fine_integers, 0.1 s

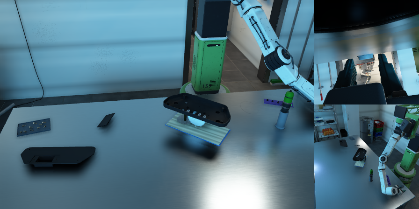R 478 388 20, -87 1 -50, -2 -100 0, 38. Base. Camera 1737 -635 844, -83 12 -55, 14 99 0
47795,38802,2001,-27130,248,15731,3771,0,0,0

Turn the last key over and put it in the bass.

47807,38811,2075,-27127,248,15720,3541,5,-2,1
